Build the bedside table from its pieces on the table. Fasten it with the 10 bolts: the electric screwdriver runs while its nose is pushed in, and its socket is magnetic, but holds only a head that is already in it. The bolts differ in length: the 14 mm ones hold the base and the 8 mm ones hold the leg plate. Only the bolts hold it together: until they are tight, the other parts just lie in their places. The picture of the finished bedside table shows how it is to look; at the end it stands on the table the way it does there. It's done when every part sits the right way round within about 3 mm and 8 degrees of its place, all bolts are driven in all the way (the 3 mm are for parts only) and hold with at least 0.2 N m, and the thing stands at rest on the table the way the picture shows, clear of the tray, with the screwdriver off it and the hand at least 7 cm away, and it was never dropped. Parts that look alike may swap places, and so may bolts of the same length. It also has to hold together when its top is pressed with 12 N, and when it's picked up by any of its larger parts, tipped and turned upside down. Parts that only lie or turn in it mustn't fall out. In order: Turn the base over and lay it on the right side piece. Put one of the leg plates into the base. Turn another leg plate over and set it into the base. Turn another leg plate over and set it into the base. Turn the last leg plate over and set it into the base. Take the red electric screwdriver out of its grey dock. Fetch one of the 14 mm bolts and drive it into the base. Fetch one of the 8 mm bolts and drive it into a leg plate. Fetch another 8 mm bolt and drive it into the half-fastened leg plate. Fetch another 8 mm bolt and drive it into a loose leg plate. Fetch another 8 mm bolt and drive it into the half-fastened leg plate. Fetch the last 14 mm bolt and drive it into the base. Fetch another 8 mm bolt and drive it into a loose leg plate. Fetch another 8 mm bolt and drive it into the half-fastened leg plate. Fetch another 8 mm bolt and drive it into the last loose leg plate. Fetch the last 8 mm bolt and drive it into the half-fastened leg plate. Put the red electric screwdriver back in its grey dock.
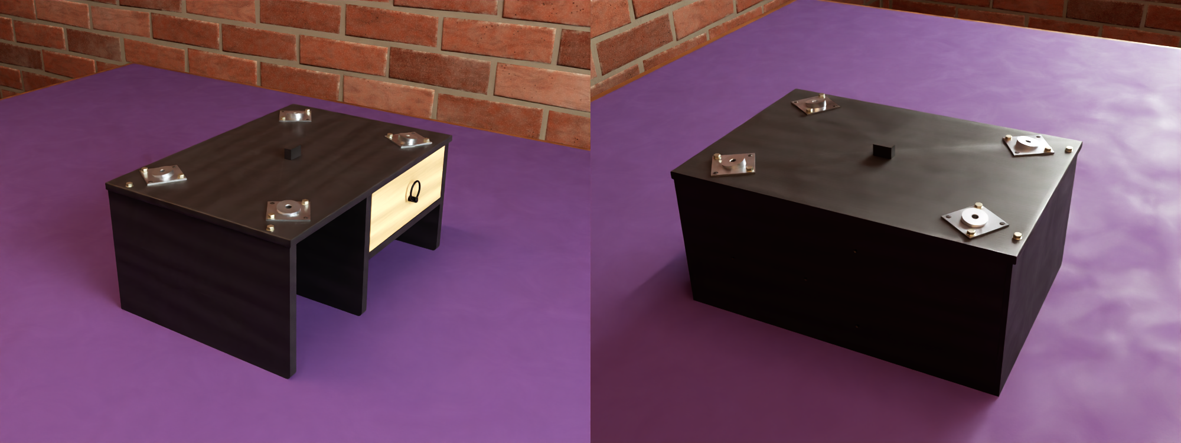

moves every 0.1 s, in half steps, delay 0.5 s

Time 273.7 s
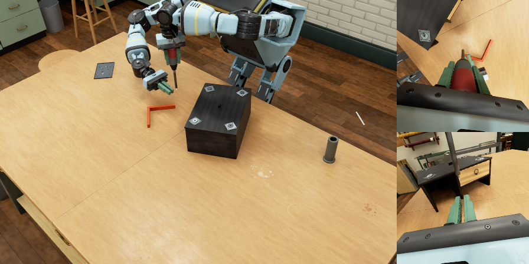C542 R450769626569522430430493429007e410735738 L461725618500600499401500487036e534678595

R428506571507488535500 L563498516501568498500
R429510572508488533500 L563498516501568498500
R431508573509486536500e503464539 L561498518500568500500
R433508574510484534500 L559498519500566500500
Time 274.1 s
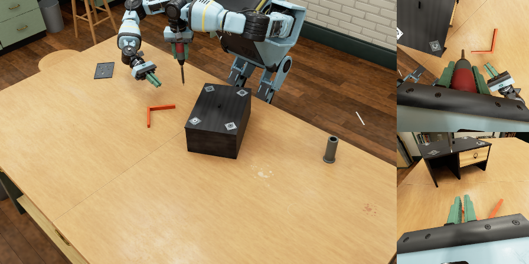C542 R435770642564543436438479424007e407722750 L472723621500600499404500528036e542678591

R430506575510484534500 L557498518500566500500
R427508576511484532500 L549504515501558498500
R426506574511484532500 L540512512501544498500e522510490
R426506574512482530500 L525518508500528500500
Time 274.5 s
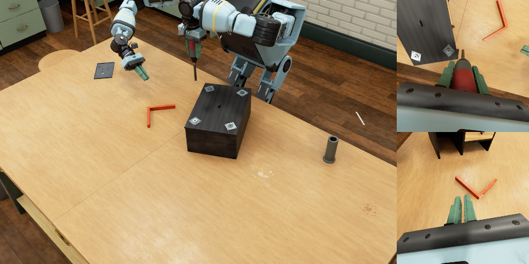C542 R419771658555562445453469418007e407714760 L485723624500600499432500573036e551680585

R426508577512480530500e506482522 L511520504500512500500
R426510577515480530500 L502516501
R427512576515480530500 L500508500
R426514574516480528500 L500502500500500500500
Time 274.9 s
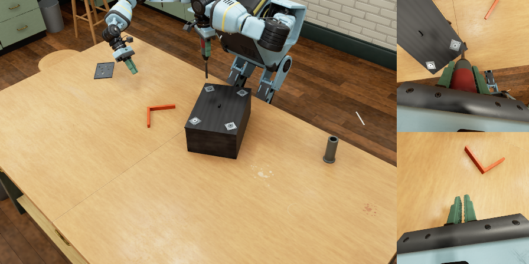C542 R403773675543579456471466411007e408710768 L496725627500600500468500595036e557683582

R425516572517478526500
R426520570517478526500
R427526573517478526500e501496503
R429534572518478525500
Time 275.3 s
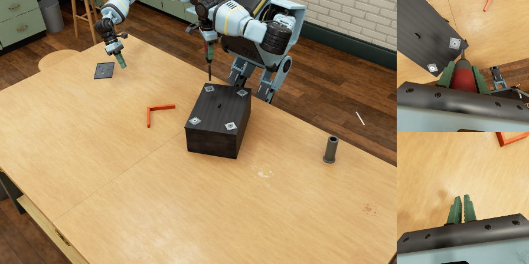C542 R387775692530591470493471405007e410708773 L498728628500600500474500596036e558685581

R435538566519478523500
R450542554517482519500
R465538540512488514500
R481530524507492509500
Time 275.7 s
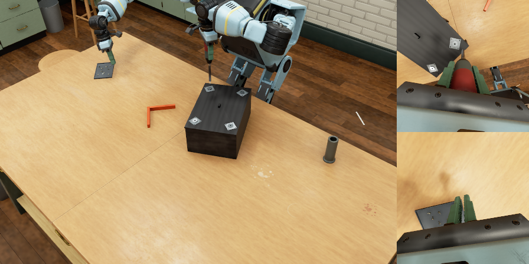C542 R371780708514598486513484402007e410708774 L498728628500600500474500596036e558685581

R493518508
R497510501
hold
hold
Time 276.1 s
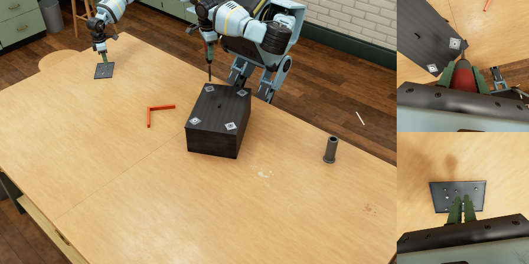C542 R359788720502600499528498404007e410710773 L498729628500600500474500596036e558685581

hold
hold
hold
hold
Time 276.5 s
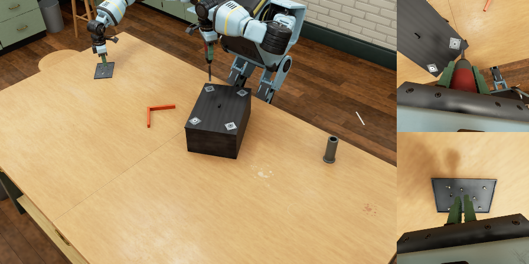C542 R358791721500600499529499404007e410711773 L498728628500600500474500596036e558685581

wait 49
R500502500
R502506501
R502510501 L499498502
R500518500
R500522500 L501500503
R500522500 L500502500
R500518500 L500504500
R500516500 L499504502
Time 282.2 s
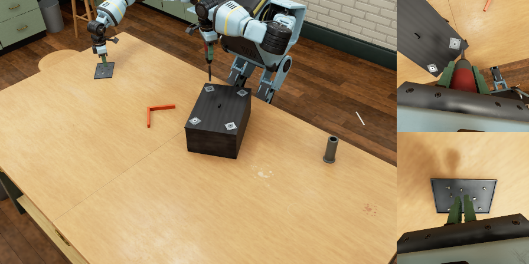C542 R358792721500600499529499404007e410711773 L498728628500600500474500596036e558685581

R499512502 L499506502
R499508502 L500506500
L500504500
L500502500
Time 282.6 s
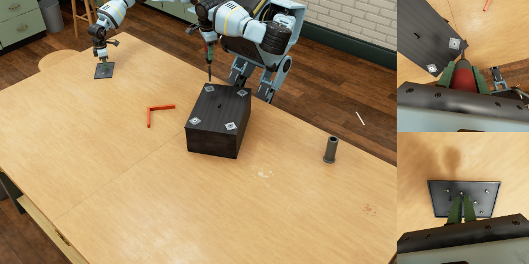C542 R358796721500600499529499404007e409713772 L498729628500600500474500596036e558685581

hold
hold
R502502501500500500493
hold
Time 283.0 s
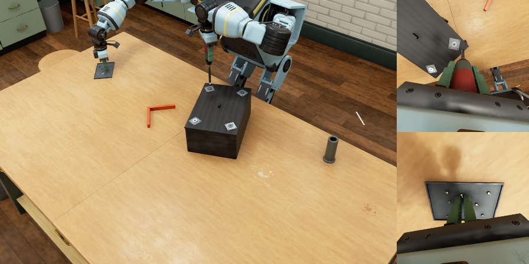C542 R358798721500600499529499404007e409713771 L498731628500600500474500596036e557686581

hold
R501502498
hold
hold
hold
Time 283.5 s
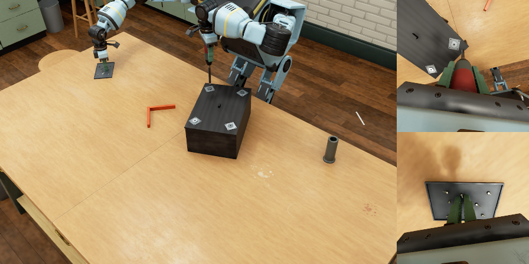C542 R358798722500600499529499404002e409713771 L498731628500600500474500596036e557686581

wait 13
R500500500
R500494500 L500500500
R504484498 L500502500
R511470490498504496500 L502506501
R521462476494508494500e500482504 L502508501
R541464455491512488500 L500508500
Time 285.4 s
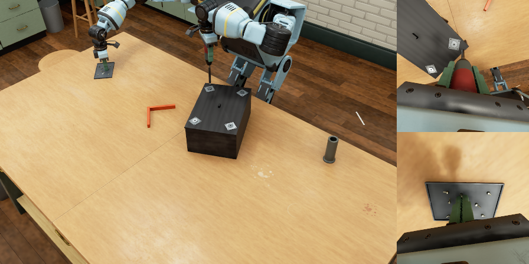C542 R358798721500600499529499404002e409713771 L498731628500600500474500596036e557686581

R557468439487518483500 L500508500
R568474429484520479500 L500508500
R574482426483522478500
R575488421484522476500e497498489
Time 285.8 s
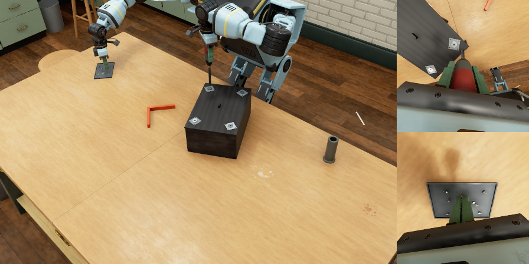C542 R361792719502600497526497404002e410711773 L498732628500600499474501596036e557687581

R575492421485522475500
R574494423485520475500
R573496424485520475500
R574494423486520473500e494506478
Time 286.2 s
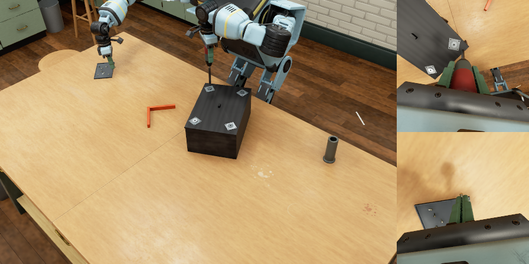C542 R375787704515598485510483402002e410710772 L498732628500600499474501596036e557688581

R575494424488520474500 L500508500
R573494424489520472500
R571496423489518472500
R572498422489518472500e494516464
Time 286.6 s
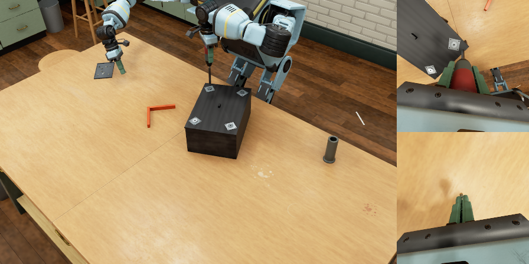C542 R392785687529591471490472404002e408711768 L498732628500600499474501596036e557687581

R575498421490518471500 Le500498500
R576498422491516469500
R575496424491514469500 L500508500
R573498427492514470500
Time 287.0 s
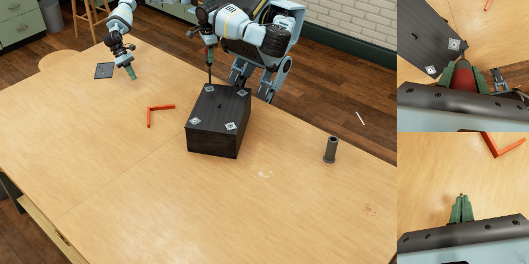C542 R408784670542580458470469410002e407714762 L498732628500600499474501596036e557688581

R572494426492514470500
R573490424492514467500 L500508500
R572486422493514465500e507538449
R572482422494512466500
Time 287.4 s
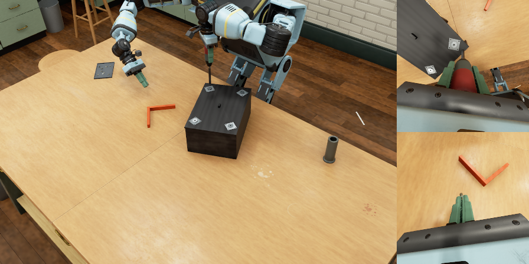C542 R425783653553566447453472417002e406718752 L498733628500600499474500596036e557687581

R570480425495510469500 L500508500
R567470430493508468500
R562464439495508469500
R545462452496506475500 L502508501
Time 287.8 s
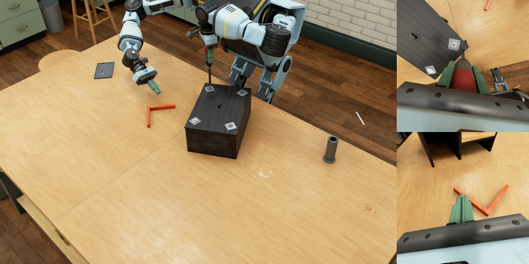C542 R441781636562549438438481424002e408727742 L498733628500600499474501596036e557687581

R529464466497504482500
R515474483 L500510500
R506484494499500497500
R500492500
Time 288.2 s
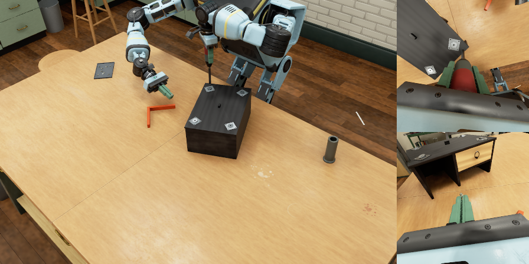C542 R456775620567531433430495428002e411735731 L498733628500600499474501596036e557688581

R500498500
hold
hold
hold
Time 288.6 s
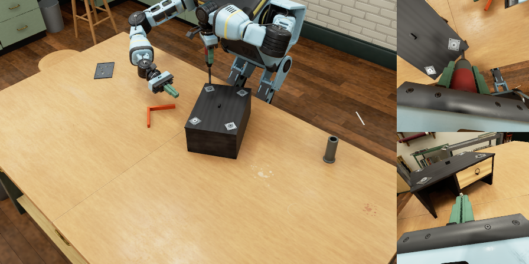C542 R460768616568524431429500430002e412736728 L498733628500600499474500596036e557688581

L500508500
hold
hold
hold
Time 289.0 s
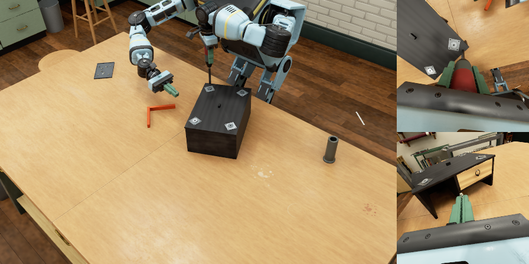C542 R460768616568524431429500429002e412736728 L498733628500600499474500596036e557688581

hold
L500508500
hold
L502508501500502500500
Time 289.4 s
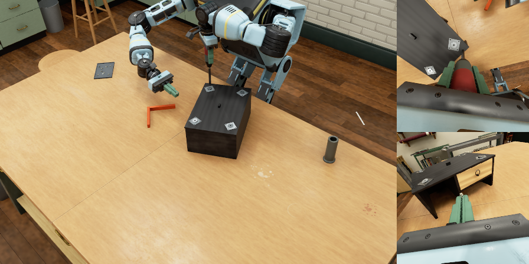C542 R460768616568524431429500429002e412736728 L498733628500600499474500596036e557688581

L502506501
L500504500
L500500500
L500500500
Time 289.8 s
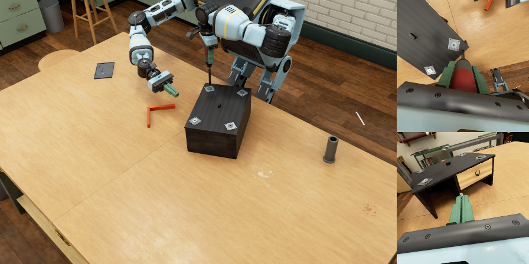C542 R460768616568524431429500429002e412736728 L498734628500600500473500596036e557688581

L502500501
hold
hold
hold
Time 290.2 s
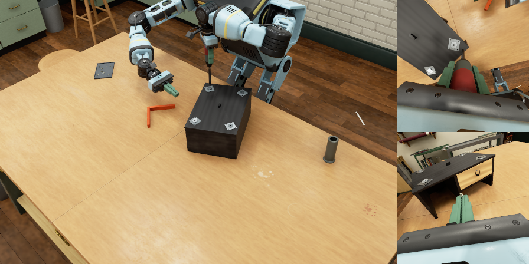C542 R460768616568524431429500429002e412736728 L498733628500600499474500597036e557688581

L500502500
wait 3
L500498500
L500494500
L502482501
L502468501
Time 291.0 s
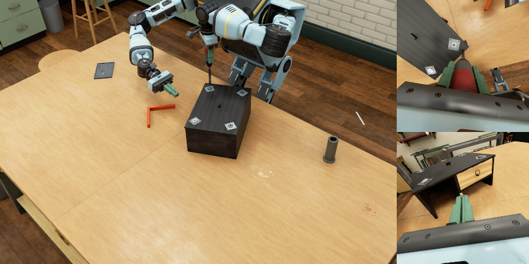C542 R460768616568524431429500429002e412736728 L498733628499600499474500597036e557688581

L494462499500502500500
L482462494500508500500
L465468489500516500500e478484513
L443478482500526500500
L427488478500534500500
L416496473500540500500
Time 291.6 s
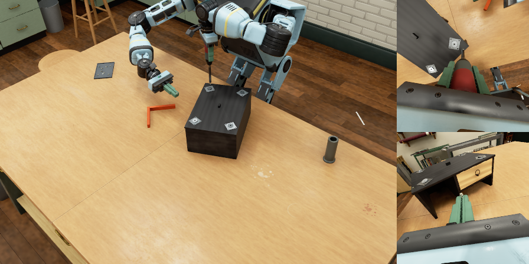C542 R460768616568524431429500429002e412736728 L498729628500600500474500597036e557685582

L411500470499542502500
L410500472499542502500
L418502477499538502500
L435506480499530502500
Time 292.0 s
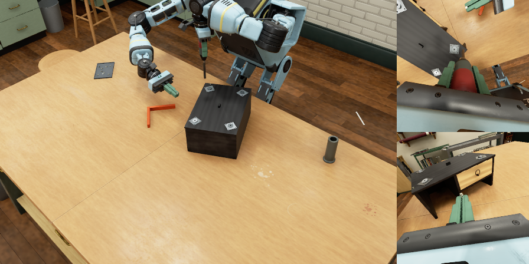C542 R460768616568524431429500429002e412736728 L488723625500600500490500599036e549684585

L455510485499522502500
L475514492499512502500
L489512496
L497506498
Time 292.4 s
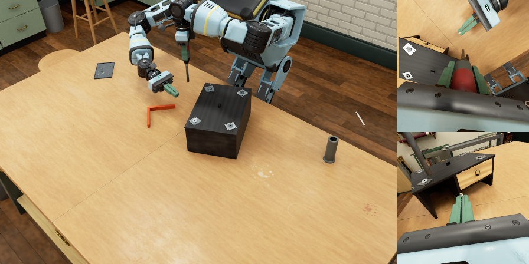C542 R460768616568524431429500429002e412736728 L469723619501600500521500598036e536687591

hold
hold
hold
hold
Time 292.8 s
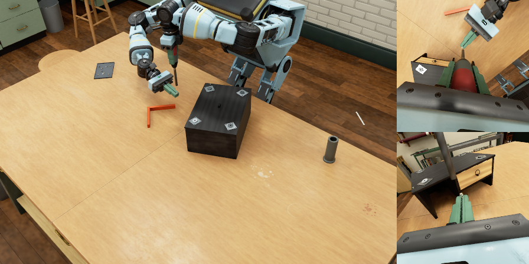C542 R460768616568524431429500429002e412736728 L460725616500600500534500594036e531689593

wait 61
L500504500
L501510498
L503518499
L503524499
L501524498
L501518498e504502498
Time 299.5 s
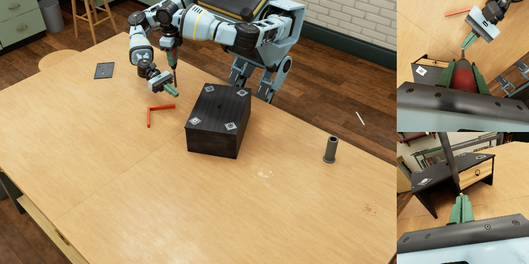C542 R460768616568524431429500429002e412736728 L460726616500600500534500594036e531689593

Re498494499 L500510500
L500504500
L499500502500488500500
L501504503501468498500
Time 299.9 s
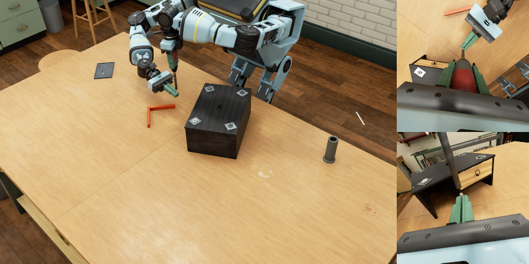C542 R460768616568524431429500429002e412736728 L461731616500600500534500594036e532692591

L501500503500452500500
L501498503500438500500
L500498500500432500500
L500498500500432500500
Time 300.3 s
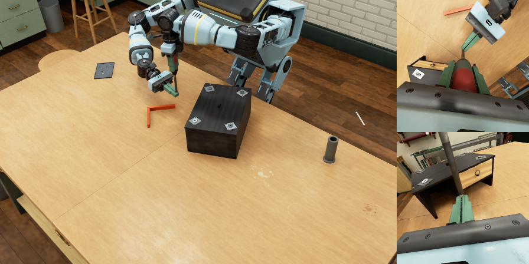C542 R460768616568524431429500429002e412735728 L461733616500600500533501595036e532691591

L500498500500432500500
L502498501500432500500
L502498501500430500500
L499498502500430500500
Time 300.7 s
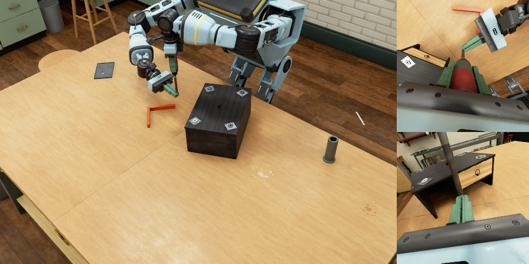C542 R460768616569524431429500429002e412735728 L461734616500600499493501600036e532690592

L499498502498432499500
L499498502500432500500
L500498500500430500500
L500498500500430500500
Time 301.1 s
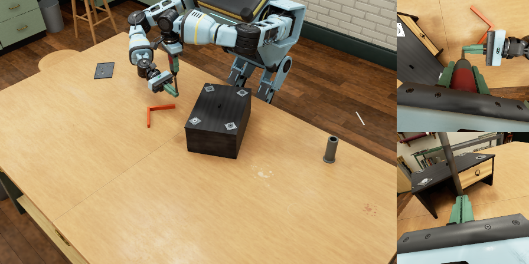C542 R460768616569524431429500429002e412736728 L461734616500600500444500583036e533689592

L500498500500434500500
L499498502500438500500
L498500499500448500500
L498500499500464500500
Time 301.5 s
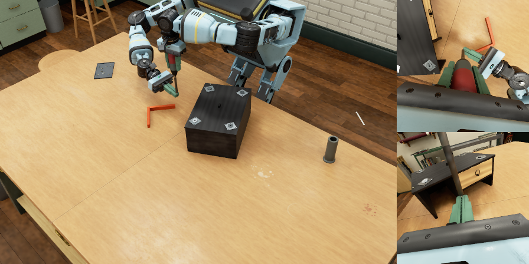C542 R460768616569524431429500429001e412736728 L460734617500600500410500543036e533687592

L500500500500480500500
hold
hold
hold
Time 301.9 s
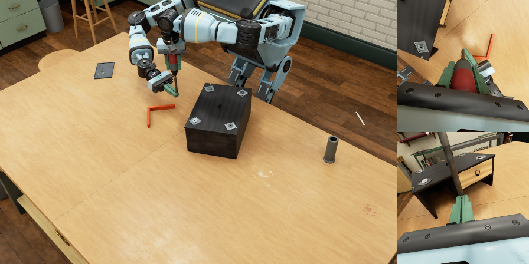C542 R460768616569524431429500429002e412735728 L460734617500600499400500496036e533686593

hold
hold
hold
hold
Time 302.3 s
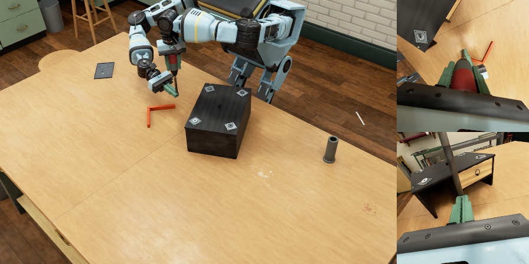C542 R460768616568524431429500429002e412735728 L460734617500600500401500483036e533686593

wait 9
R500500500500500500514
hold
hold
hold
R499500502 L500496500
R494498506 L500492500
R488498512500500500493 L500484500
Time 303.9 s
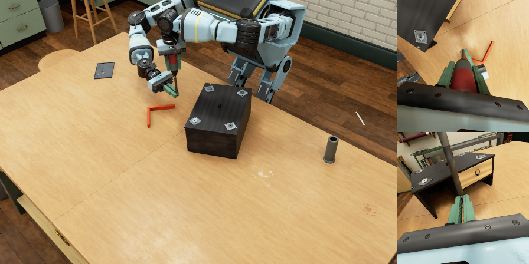C542 R460768616568524431429500429016e412735728 L460734617500600500401500483036e533686593

R476498525504502500500 L502472501
R463498539508502502500 L500462500
R452496558516502505500 L500460496500504500500
R444498571524504507500 L504464486500512500500
R436502576527504509500e482430557 L510472467500528500500
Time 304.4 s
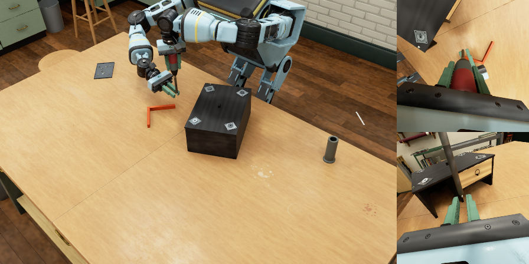C542 R459768617568524431429500429012e411735729 L460733617500600500401500483036e533685593

R434506577529504510500 L517482447500544500500
R434504577529506510500 L521494433500554500500
R431504580529508510500 L522498427500560500500
R430506582529508510500e502450552 L522498427500562500500
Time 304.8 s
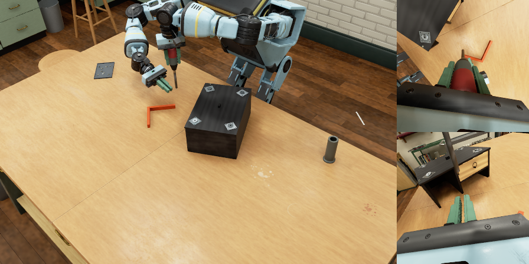C542 R449767629566534433427505432007e408727740 L460725615500600500401500487036e533682594

R433506581529508510500 L522498427498562499500e527508481
R433508581531508511500e507462546 L522498427500564500500
R430508582530508513500 L522496427499564502500e524506486
R431514585528510512500 L526504425500564500500
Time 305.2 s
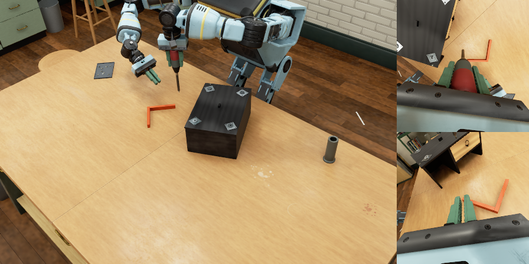C542 R434768646559553439423514438007e406714753 L465723602500600500404500526036e539684590

R429502581527510514500 L522492424499564502500
R432510583528510512500 L521504429500560500500
R433510581527512514500 L518508439500552500500
R432512583527512514500 L515514455500538500500
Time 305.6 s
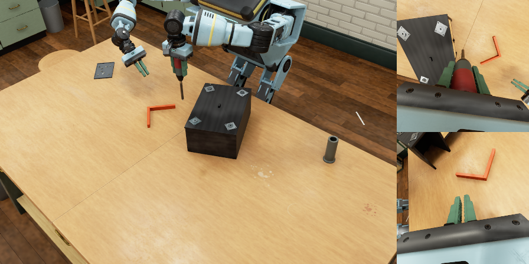C542 R419771664550570449418520447007e408706763 L470724585501600500427501568036e544687586

R431512585526512515500e512512535 L508518475498524499500
R433512586526512515500 L504520489498512499500e506508494
R432512587524514514500e512506530 L501518498
R429512581523514516500 L497506501e505496499
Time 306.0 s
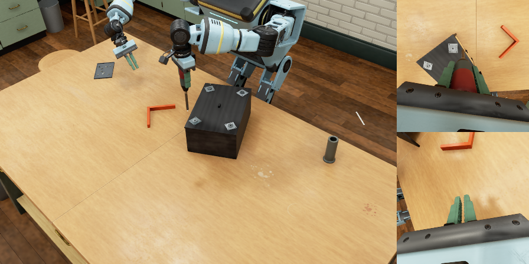C542 R404772683539583460411522459007e410703773 L475724569500600500463500593036e547689584

R430526586525514517500e508518521
R427518576521514519500 L497490501e504490500
R433532581523514516500e505522512
R433528570521514519500 Le504490500
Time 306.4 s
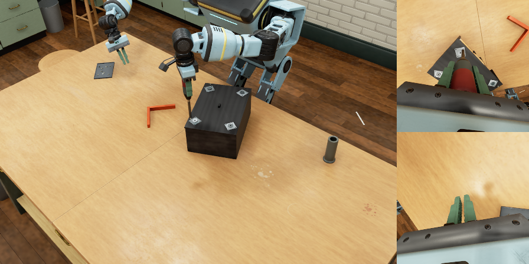C542 R389774701526593473406518472007e413703780 L476727566500600499474501597036e548691583

R443546573522514518500
R452534550514510515500
R469540537511506509500
R482530519506504506500
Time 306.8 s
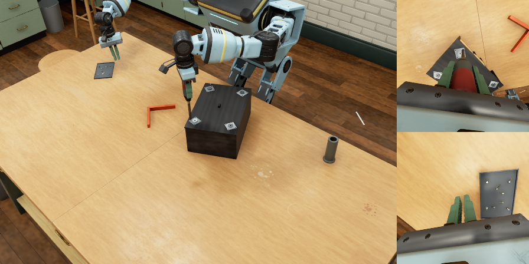C542 R373779719512598487402510485007e414705784 L475728566500600499474501597036e548692583

R491518507502502504500
hold
hold
R500500500
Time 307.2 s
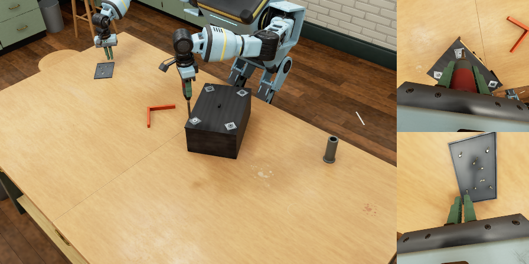C542 R363789732501600499400501494007e414709784 L476729566501600500474501597036e548692583

hold
hold
hold
hold
hold
